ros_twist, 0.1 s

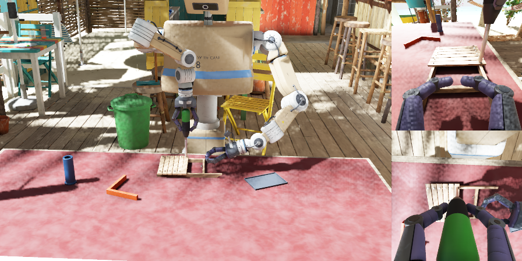R 257 -83 161, 4 1 -100, 0 100 1, 28, tips 0 -22 145, 0 23 146. L 324 5 53, 4 -94 -34, -100 -4 0, 12, tips 0 15 130, 0 -14 131. Base. Camera 1936 49 828, -93 -5 -37, -5 100 0

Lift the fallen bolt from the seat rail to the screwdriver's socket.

right_twist: {linear: {x: 0.000, y: 0.000, z: 0.000}, angular: {x: 0.00, y: 0.00, z: 0.00}}
right_gripper: {position: 0.013}
right_thumb: {thumb_x: 0.000, thumb_y: 0.000, thumb_z: 0.000}
right_index: {index_x: 0.000, index_y: 0.000, index_z: 0.000}
left_twist: {linear: {x: 0.000, y: 0.000, z: 0.000}, angular: {x: 0.00, y: 0.00, z: 0.00}}
left_gripper: {position: 0.012}
left_thumb: {thumb_x: 0.000, thumb_y: 0.000, thumb_z: 0.000}
left_index: {index_x: 0.000, index_y: 0.000, index_z: 0.000}
cmd_vel: {linear: {x: 0.000, y: 0.000}, angular: {z: 0.00}}
